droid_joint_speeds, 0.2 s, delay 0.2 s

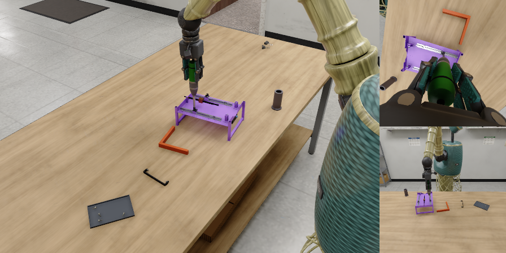R joints 151 13 -31 107 4 -43 -107, 609 -579 260, -3 -2 -100, 94 -33 -2, 35. Torso joints 608. Base. Camera 414 646 946, 14 -78 -61, -99 -15 -3

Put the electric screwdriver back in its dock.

[0.00, 0.00, 0.00, 0.00, 0.00, 0.00, 0.00, 0.77, 0.000, 0.000, 0.000, 0.00]
